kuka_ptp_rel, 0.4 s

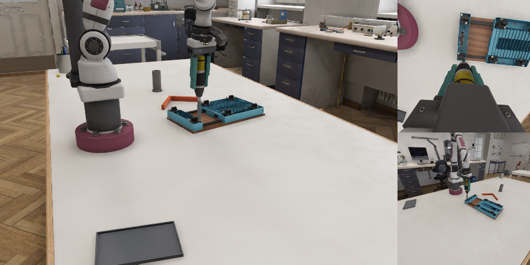R joints 11 11 125 -7 55 -134, 293 -33 919, -2 11 -99, 98 22 0, 33. Camera -106 -1009 1186, 35 86 -38, 93 -38 0

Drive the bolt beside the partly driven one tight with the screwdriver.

PTP_REL {A1 0.32, A2 -0.03, A3 0.99, A4 0.43, A5 -1.09, A6 -0.17}
GRIP(0.8)
